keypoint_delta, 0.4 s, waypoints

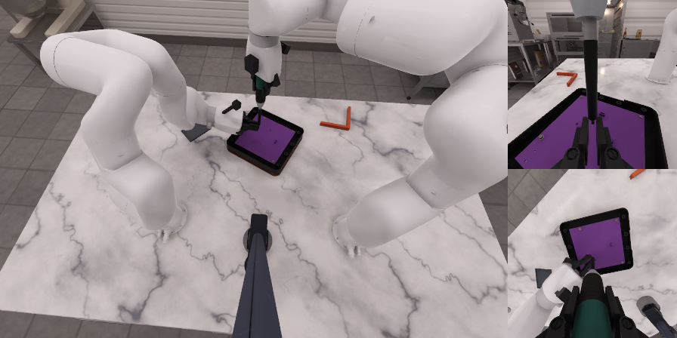R 24 479 528, -1 100 0, 71 0 -70, 33. L -4 674 526, 97 24 -8, -8 0 -100, 10. Camera 787, 0 90 44, 100 0 0

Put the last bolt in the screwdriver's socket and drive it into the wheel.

R499498499524500477476500524 L452486502502500505501500496
